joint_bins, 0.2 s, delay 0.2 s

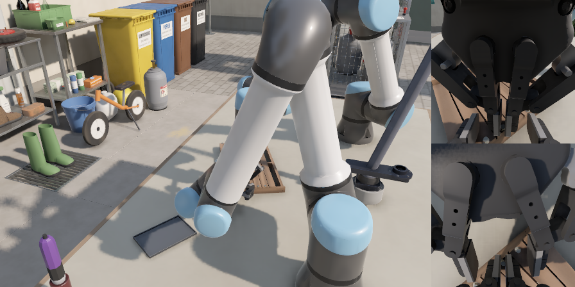R joints 49 28 101 131 90 -24, 359 129 812, 2 1 -100, 96 -28 2, 5. L joints -14 16 143 109 32 35, 363 147 808, -19 -92 -34, -98 20 0, 55. Camera 72 1046 1454, 34 -82 -47, -93 -38 -2

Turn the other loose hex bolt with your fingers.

128 128 128 128 128 128 0 128 128 128 128 128 128 163
